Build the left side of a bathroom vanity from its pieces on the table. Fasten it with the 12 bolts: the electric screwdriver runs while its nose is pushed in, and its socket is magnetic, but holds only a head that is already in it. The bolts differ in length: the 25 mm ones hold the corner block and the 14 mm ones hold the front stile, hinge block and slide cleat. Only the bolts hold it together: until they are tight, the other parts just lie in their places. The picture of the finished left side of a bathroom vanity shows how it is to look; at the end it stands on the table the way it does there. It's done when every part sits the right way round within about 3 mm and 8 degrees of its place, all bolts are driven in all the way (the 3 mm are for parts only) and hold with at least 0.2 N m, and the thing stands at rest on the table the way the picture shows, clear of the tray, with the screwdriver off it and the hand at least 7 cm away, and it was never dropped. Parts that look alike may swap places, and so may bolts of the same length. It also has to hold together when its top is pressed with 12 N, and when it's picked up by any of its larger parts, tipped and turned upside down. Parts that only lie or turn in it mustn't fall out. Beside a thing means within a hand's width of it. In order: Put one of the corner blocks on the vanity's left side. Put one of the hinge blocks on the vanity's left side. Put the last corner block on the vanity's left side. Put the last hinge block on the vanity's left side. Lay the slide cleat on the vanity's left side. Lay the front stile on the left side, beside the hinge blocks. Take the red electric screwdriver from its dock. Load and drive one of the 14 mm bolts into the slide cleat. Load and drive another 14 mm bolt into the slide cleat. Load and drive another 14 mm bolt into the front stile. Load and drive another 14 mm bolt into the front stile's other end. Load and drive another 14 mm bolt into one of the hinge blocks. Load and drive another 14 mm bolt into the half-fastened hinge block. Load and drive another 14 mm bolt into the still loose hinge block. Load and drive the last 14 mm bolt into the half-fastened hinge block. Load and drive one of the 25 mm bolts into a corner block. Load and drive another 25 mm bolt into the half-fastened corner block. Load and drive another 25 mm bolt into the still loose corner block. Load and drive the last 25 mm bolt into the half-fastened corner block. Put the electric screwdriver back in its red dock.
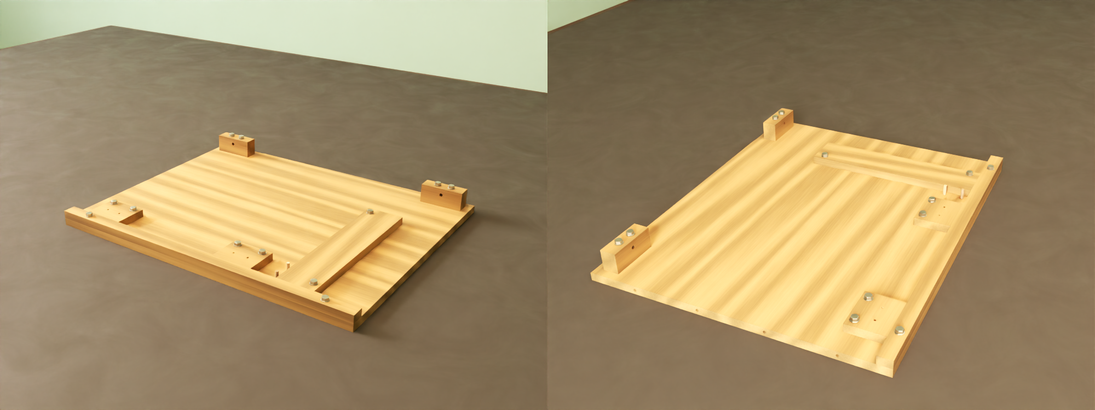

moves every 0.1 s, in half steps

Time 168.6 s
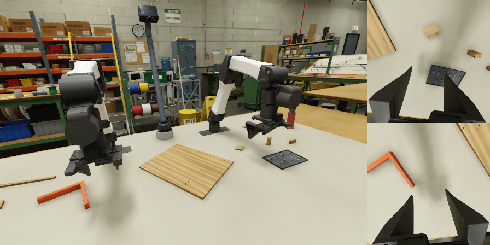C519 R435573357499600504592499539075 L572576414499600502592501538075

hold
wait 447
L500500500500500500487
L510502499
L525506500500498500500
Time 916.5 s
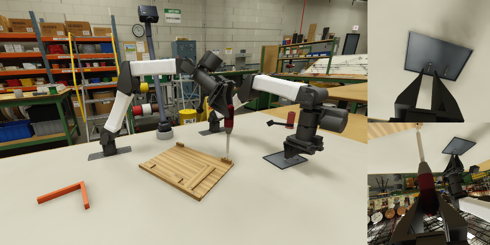C519 R540547395563557448561505579035 L600593399498600500591502540024

hold
hold
hold
hold
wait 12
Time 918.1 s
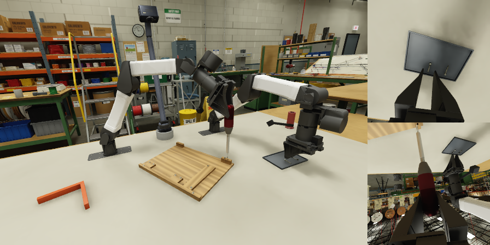C519 R540547395563557448561505579035 L600593399498600500591502540024

hold
hold
hold
hold
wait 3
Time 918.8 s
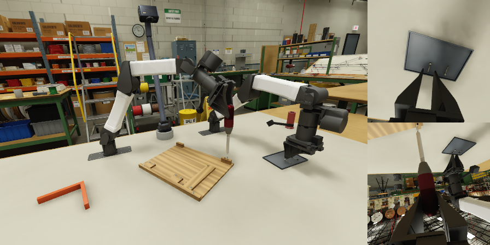C519 R540547395563557448561505579035 L600593399498600500591502540024

hold
hold
hold
hold
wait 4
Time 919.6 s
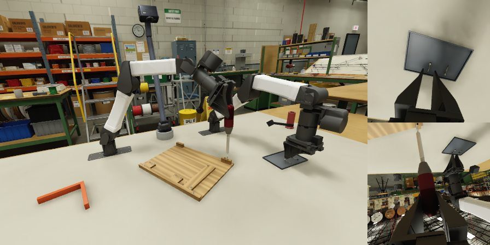C519 R540547395563557448561505579035 L600593399498600500591502540024

hold
hold
hold
hold
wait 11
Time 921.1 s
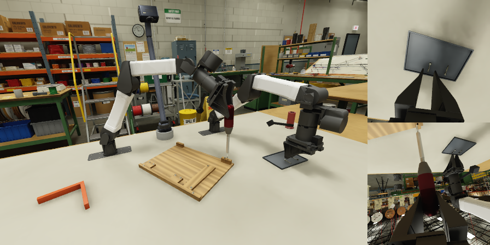C519 R540547395563557448561505579035 L600593399498600500591502540024

hold
hold
hold
hold
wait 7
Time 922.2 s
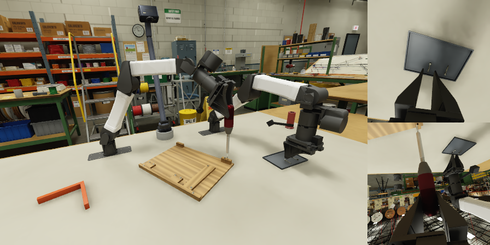C519 R540547395563557448561505579035 L600593399498600500591502540024

hold
hold
hold
hold
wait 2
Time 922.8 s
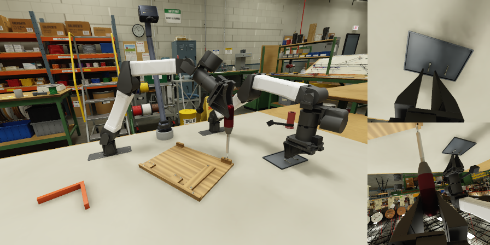C519 R540547395563557448561505579035 L600593399498600500591502540024

hold
hold
hold
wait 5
R513446494 L503504501502500499486
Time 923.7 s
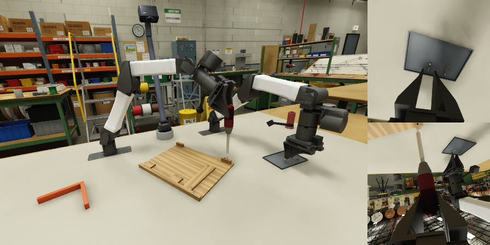C519 R540547395563557448561505579035 L600593399498600500591502540024

R514448497 L500508500499504498500
R515452499 L500514500499506498500
R515450501 L499516503499504498500
R515448501 L500512500
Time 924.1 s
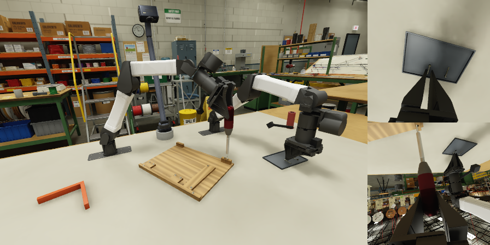C519 R540548396563557447561505579035 L600596399499600500592501538010

R514448497 L501506497
R513448496
R513448496
R515450493
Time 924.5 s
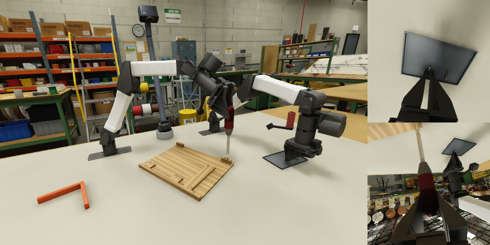C519 R541548396563557447561504579035 L600597399499600500592501539010

R515450495
R515450493
R515452493
R514454491
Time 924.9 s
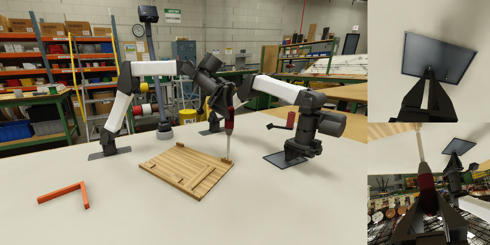C519 R541548396564556447561504579035 L600597399499600500592501539010

R514454491
hold
hold
hold
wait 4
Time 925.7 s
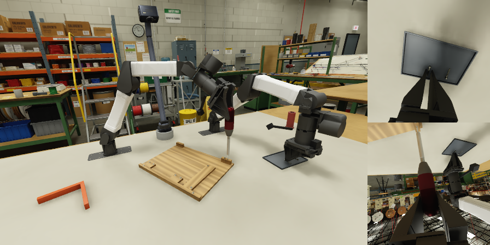C519 R541549395563557447561505579035 L600597399499600500592501539010

hold
hold
hold
hold
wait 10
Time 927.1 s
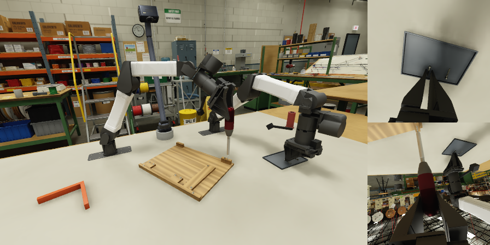C519 R541549395563557447561505579035 L600597399499600500592501539010

hold
hold
hold
hold
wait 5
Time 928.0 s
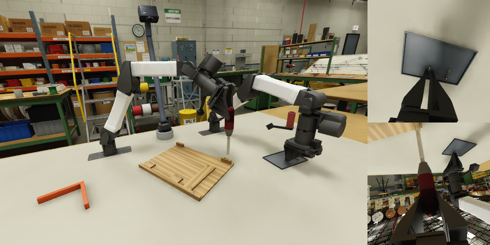C519 R541549395563557447561505579035 L600597399499600500592501539010

hold
hold
hold
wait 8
L501496497499502498500
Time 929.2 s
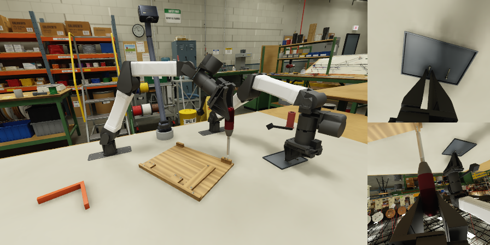C519 R541549395563557447561505579035 L600597399499600500592501538010

hold
hold
hold
hold
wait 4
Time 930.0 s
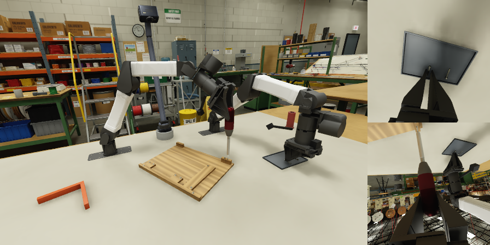C519 R541549395563557447561505579035 L600597399499600500592501538010

hold
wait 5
R514448491 L499498498
R514450491 L499500498
R514454491 L499504498
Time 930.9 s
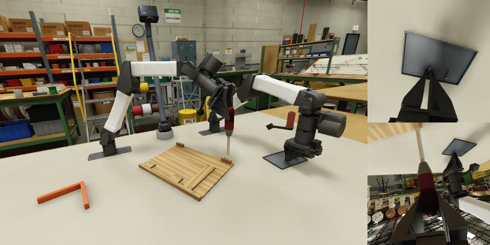C519 R541549395563556447562505579035 L600597399499600500592501538010

R514458491 L499504498
R514458491 L499504498
R514456491 L500504500
R514454491
